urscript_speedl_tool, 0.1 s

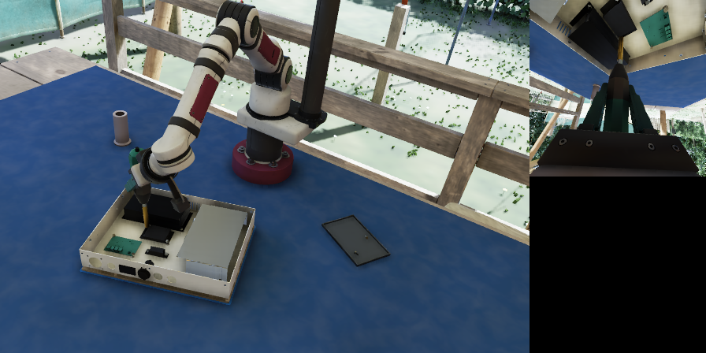R -205 623 807, -39 72 57, -78 7 -62, 34. Camera 768, 6 58 81, 100 -9 0

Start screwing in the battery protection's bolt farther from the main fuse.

speedl(in_tool([-0.011, -0.034, 0.021, -0.19, 0.17, 0.19]), a=5)
rq_move(255)
